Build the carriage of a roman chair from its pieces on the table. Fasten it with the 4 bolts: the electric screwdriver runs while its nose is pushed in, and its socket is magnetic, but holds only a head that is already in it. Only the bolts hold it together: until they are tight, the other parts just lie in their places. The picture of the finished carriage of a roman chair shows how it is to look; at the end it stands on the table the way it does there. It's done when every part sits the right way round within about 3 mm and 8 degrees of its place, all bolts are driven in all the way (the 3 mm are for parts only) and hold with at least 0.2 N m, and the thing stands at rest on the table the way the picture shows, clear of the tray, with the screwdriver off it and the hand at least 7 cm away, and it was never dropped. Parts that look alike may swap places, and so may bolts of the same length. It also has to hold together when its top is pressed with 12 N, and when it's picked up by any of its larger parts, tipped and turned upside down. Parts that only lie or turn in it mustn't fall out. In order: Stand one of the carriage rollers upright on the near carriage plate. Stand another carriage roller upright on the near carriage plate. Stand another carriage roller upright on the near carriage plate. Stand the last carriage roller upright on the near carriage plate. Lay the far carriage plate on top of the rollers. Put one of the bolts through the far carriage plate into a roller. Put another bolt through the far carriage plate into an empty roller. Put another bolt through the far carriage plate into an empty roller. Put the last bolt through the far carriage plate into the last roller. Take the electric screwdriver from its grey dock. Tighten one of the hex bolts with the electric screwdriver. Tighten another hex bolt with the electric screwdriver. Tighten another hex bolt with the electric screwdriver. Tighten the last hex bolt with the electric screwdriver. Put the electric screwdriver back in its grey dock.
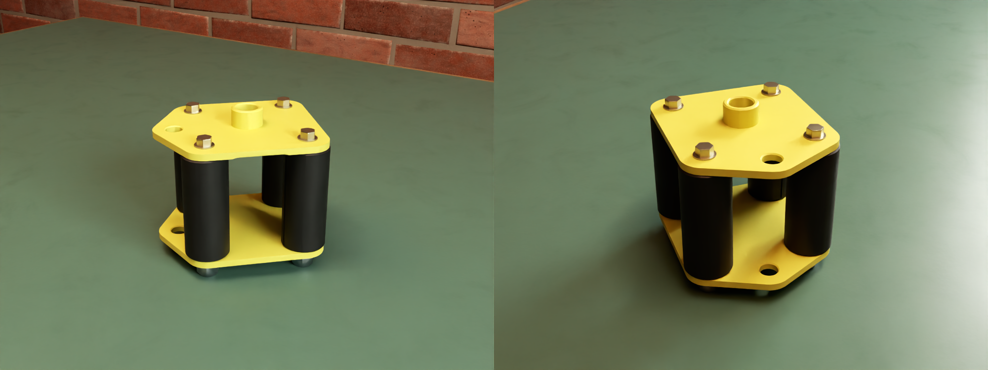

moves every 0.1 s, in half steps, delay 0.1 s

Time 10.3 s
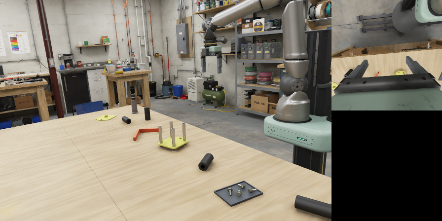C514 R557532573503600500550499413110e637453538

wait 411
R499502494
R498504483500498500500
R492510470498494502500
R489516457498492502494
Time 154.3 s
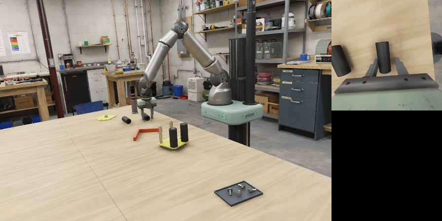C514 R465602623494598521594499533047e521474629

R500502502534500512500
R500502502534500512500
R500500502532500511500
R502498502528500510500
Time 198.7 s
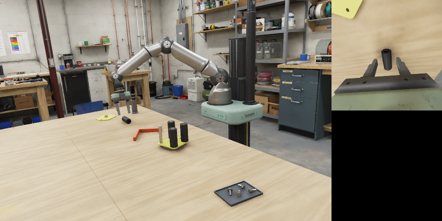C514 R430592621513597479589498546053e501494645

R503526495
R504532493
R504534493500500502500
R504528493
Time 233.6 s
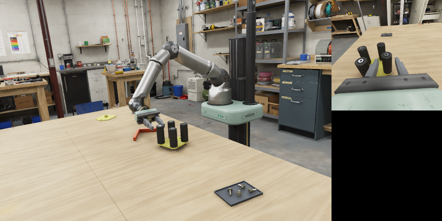C514 R484580513549527417414497449047e506501603

R451488575507496524500
R447494583510494529500
R444500586510492531500
R440502587511492533500
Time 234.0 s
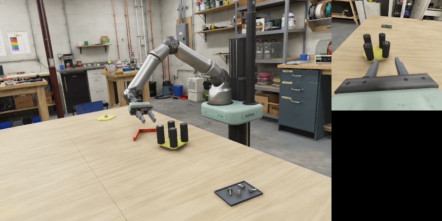C514 R473578531544541420418484446047e507494610

R437502591511490535500
R439502591511490535500
R440506587514490532500
R442504586514488532500e504492511
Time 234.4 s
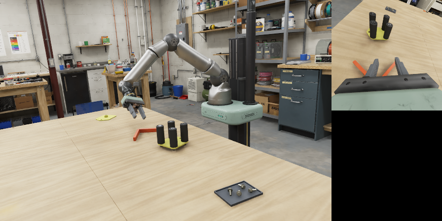C514 R460579551537558427428468438047e508490616

R442504586514486532500
R442508588514486532500
R439510589515486532500
R441510590516486530500
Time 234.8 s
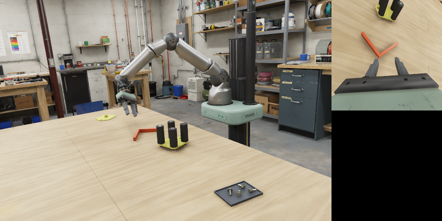C514 R447580570527573438444459428047e508489620

R442508588516486530500
R439508589516484528500
R439510589516484528500
R439512589518484529500
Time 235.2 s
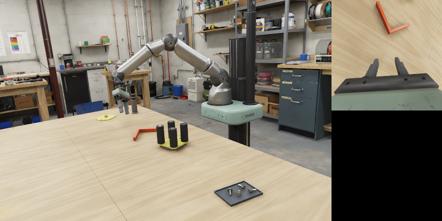C514 R434582590516585450463458417047e506490624

R439514589519482527500
R439516591519482525500
R441516593519482525500
R441514591521482525500
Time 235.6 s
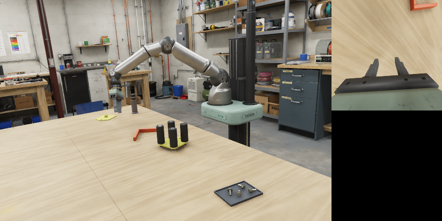C514 R421585610504593464483465408047e502494628

R439516591521482525500
R439514589522482523500
R441510590523482524500
R445510582522484521500
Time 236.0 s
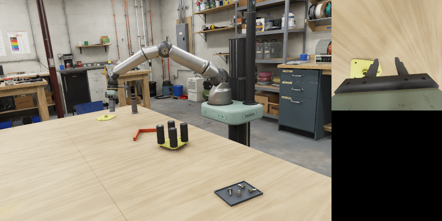C514 R407589631491597479502479402047e498499633

R451512573518486518500
R460516561517488514500
R469512548514490511500
R479512532510492508500
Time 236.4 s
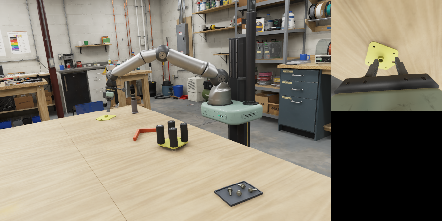C514 R398592646481598492514494401047e495505638

R488510518505496505500
R492508508503498503500
hold
R500500500
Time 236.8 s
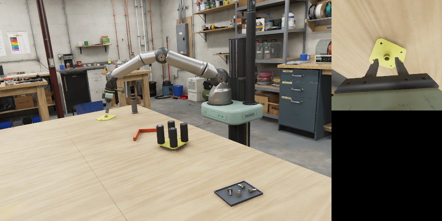C514 R395594650478597495517499402047e494507639

hold
hold
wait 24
R498502500
R496508499
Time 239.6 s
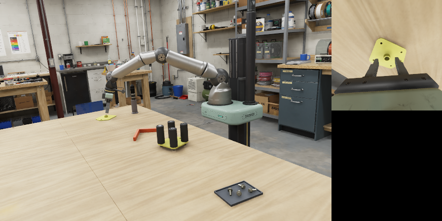C514 R395594650477597495517499402047e493508639

R494516499500500502500
R494524499
R494526499
R492526498
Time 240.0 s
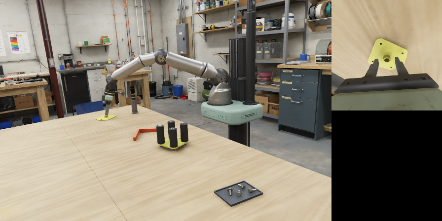C514 R394598650477597495517499402047e493510639

R494518499
R496512499
hold
hold
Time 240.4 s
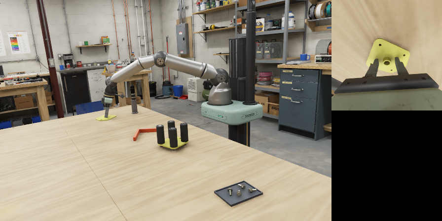C514 R393601650477597495517499402047e491513639

R500500500500500500460
R500500500500500500460
R500500500500500500460
R500500500500500500477
hold
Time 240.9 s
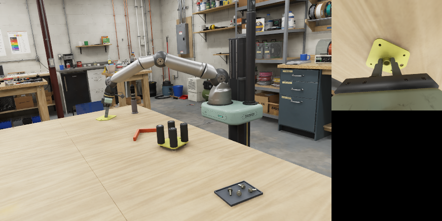C514 R393601650477597495517499402023e491513639

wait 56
R500498500
R502492498500498500500
R505484495500496500500e505488489
R509474486502492500500
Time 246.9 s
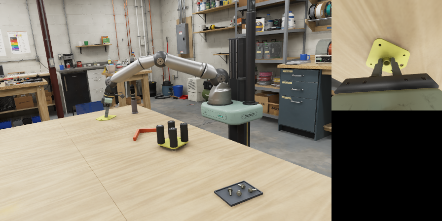C514 R393601649477597495518499402023e491513639

R517464477504486499500
R530460466505480497500
R541462452507474497500
R551468437509466496500
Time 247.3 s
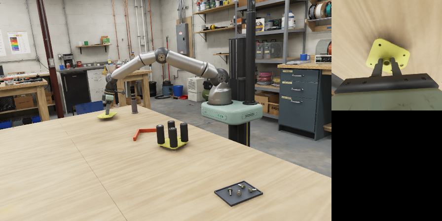C514 R397595644479598494528501404023e494506635

R555472426510458494500
R559476419508456493500
R562478415508456493500
R564478414508454493500
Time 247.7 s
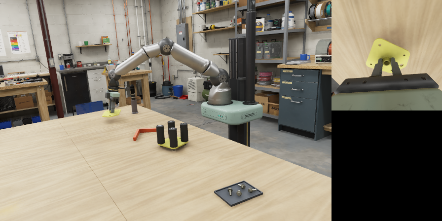C514 R409589629484599495555505417023e502494628

R566476416508454493500
R567476418506454493500
R567478417504454493500
R565480420504454493500
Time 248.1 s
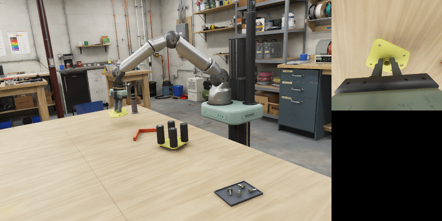C514 R424585611490599496581506442023e510485622

R563480420504454493500
R561480419504454493500
R561480419503454495500
R563480418501454494500
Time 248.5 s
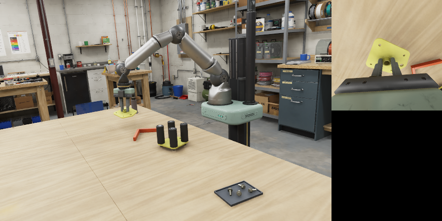C514 R438581593497600497597502475023e517480618

R565478418499454494500
R566480416499452494500
R566482416499452494500
R564480416497454493500
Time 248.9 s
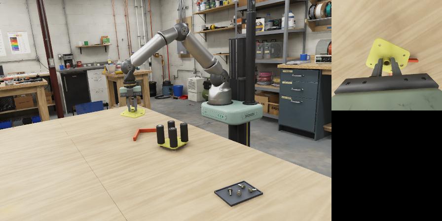C514 R452577575503600498599498511023e522477614

R563480420495454493500
R563482420495454493500e514502474
R565484418495454493500
R567482418495454493500
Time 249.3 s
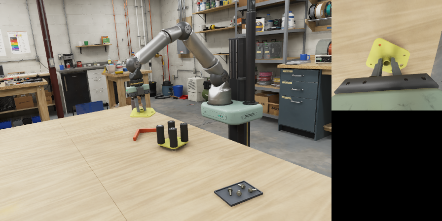C514 R466573557509600497589493546023e525476609

R564482422493454494500
R563482418493454494500
R562484415493454492500
R564492414492454492500
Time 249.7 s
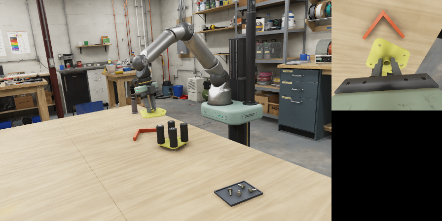C514 R480569539514599497566492574023e527478603

R561498419489456494500
R557500429491460496500
R550504439493466494500
R540506449493474494500
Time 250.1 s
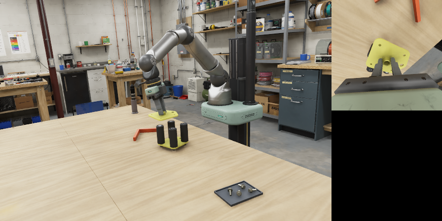C514 R493569521520598497537495593023e526483595

R529508461495480497500
R517506477496488499500
R511506488498494500500
R503500495
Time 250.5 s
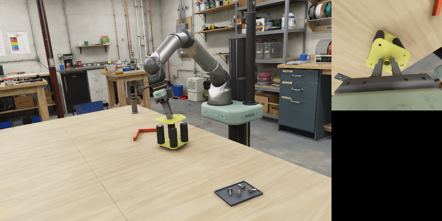C514 R500571512523597497522498598023e526487590

R500498498498498500500
hold
hold
R500496500
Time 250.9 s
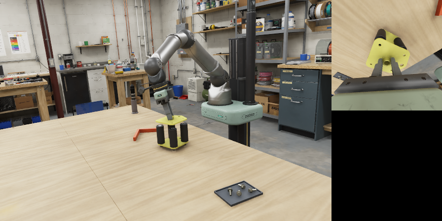C514 R500572512523597496520499598023e525488590

hold
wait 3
R500498500500500498500
hold
hold
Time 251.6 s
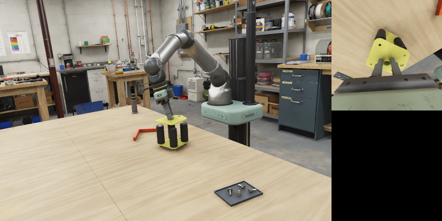C514 R500572511524597496520499598023e525488590

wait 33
R500500500
R500502500
R500508500
R500512498
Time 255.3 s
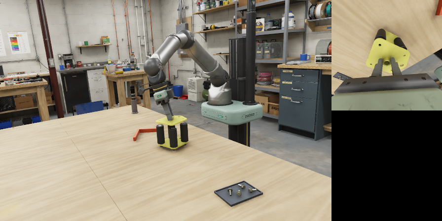C514 R500573511524597497520499598023e525488590

R502514498
R502512498
R500508500
R500504502
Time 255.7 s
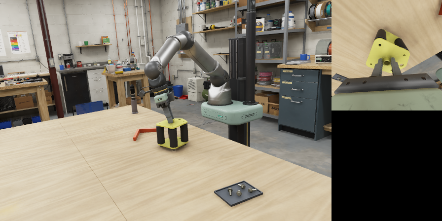C514 R501576511524597496520499598023e524489589

hold
hold
R500500500
hold
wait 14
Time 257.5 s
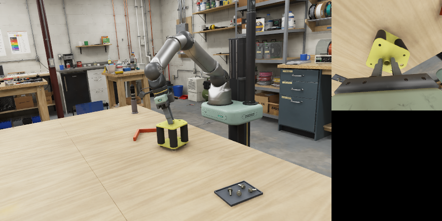C514 R500577511524597496520499598023e524490589

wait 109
R500500500500500502517
R502502500
hold
hold
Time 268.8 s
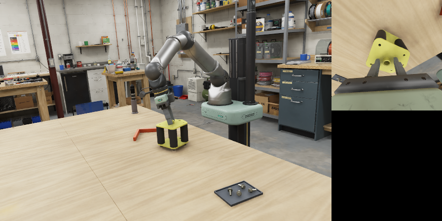C514 R501577511523597496520499598040e525489589

hold
R498496500
R498488500500498500494
R498480498500494502500
R497474497499488506493
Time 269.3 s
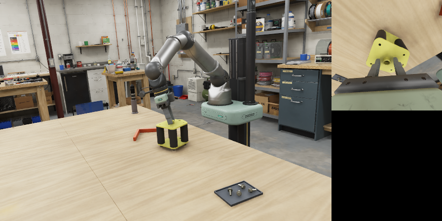C514 R500576511523597496519499598035e525489589

R495472495498484508500
R494470490498480510494
R494474490497476512500
R495480493497476512500
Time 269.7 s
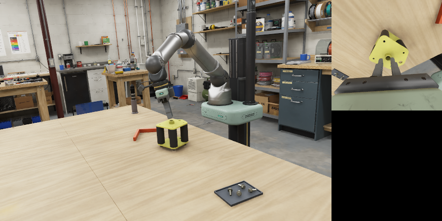C514 R499570510518598497508501600022e527487589

R495488495498480510500
R497496495499486506500
R498500498499492504500
R500500498500496502503
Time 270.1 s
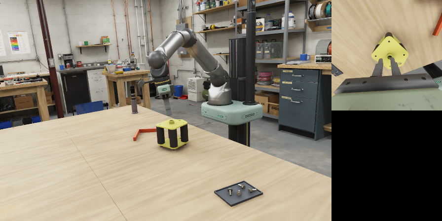C514 R498567509511599498492503600022e528487589

R500500500
R500500500500500500494
hold
R500500500
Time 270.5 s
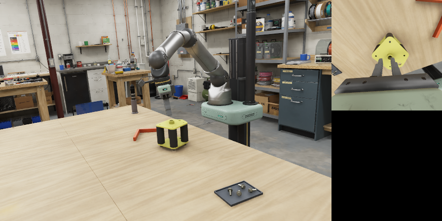C514 R498567508511599498491503600019e528486588

hold
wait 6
B500503500
B500510500
B500520500
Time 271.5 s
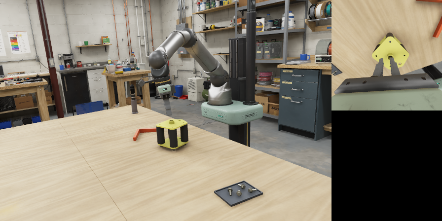C514 R498567508511599498491503600019e528486588

B500529500
B500537500
B499545500
B499552500
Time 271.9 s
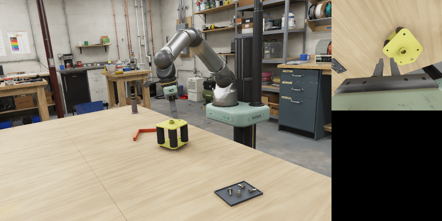C514 R505567496511599498491503600019e534486578

B500557501
B500561501
B500564500
B499567500
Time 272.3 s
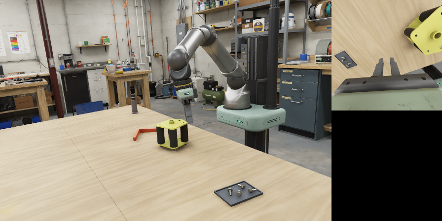C514 R519567473511599498490503600019e547486556

B499568500
B500567500
B500565500
B500563500
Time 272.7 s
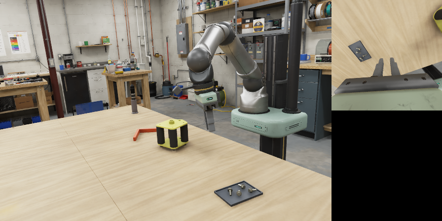C514 R534567447511599498491503600019e563486531

B499559501
B499553501
B500547500
B500540500
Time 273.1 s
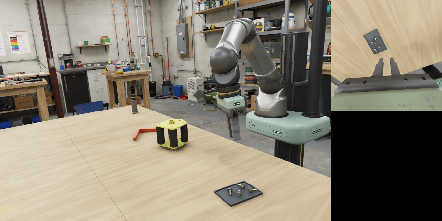C514 R548567425510599498490503599019e576486508

B500532500
B500523500
B500514500
B500506500
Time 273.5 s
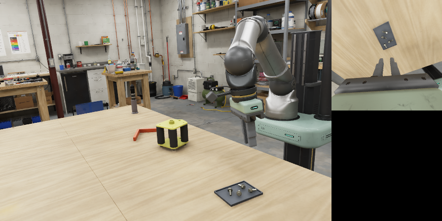C514 R554567414510599498490503599019e584486495

hold
hold
hold
hold
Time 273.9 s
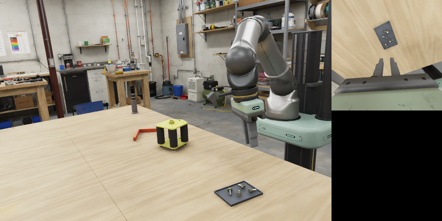C514 R555567414511599498490503599019e585486494

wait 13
R500504500
R498510498500496502500
R498520498499492504500
R498534498501490504500
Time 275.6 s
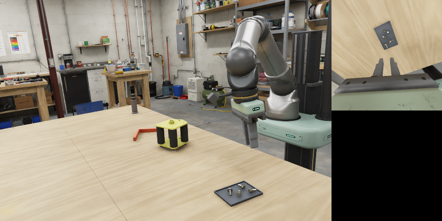C514 R555568413510599498489503599019e585487494

R497548495501486506500
R493562494500482508500
R493566494500480510500
R493566492500480510500
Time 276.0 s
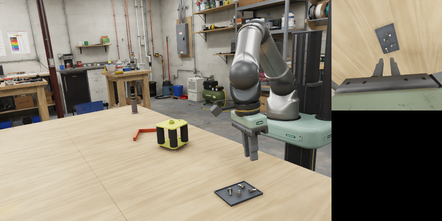C514 R553580412505600500476501597019e583491490

R496562491500482508500
R497552493501486506500
R498538498501490504500
R498524500499494504500
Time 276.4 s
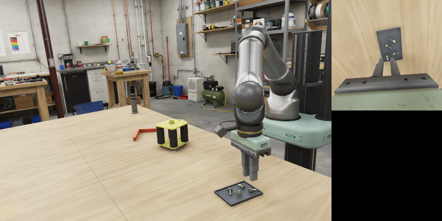C514 R553591411499600500465500594019e582495487

R498514498
hold
hold
hold
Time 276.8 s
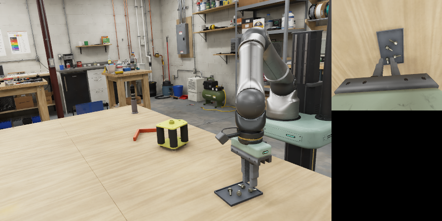C514 R552595410498600500463499593019e582497486

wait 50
R500502500500498500500
R500506500
R500512500502496500500
R498520500
R498524500500496500500
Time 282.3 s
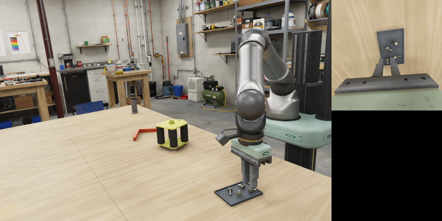C514 R552596410498600500461499592019e582498486

R498522502
R500518500500498500500
R500512500
hold
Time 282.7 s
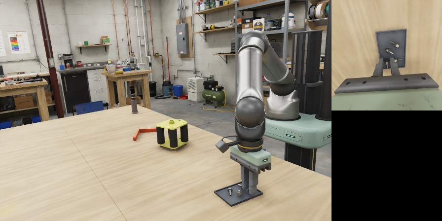C514 R552601410498600501459499591019e580500484

R500502500
R500502500500500500481
hold
hold
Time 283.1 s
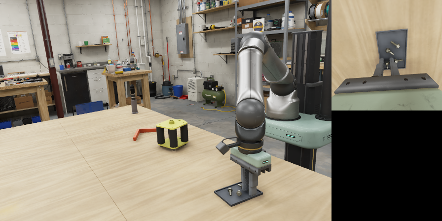C514 R552602410498600500459499591014e580500484

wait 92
R500496500
R500490502
R496478507502502502500
R488468516501506504500
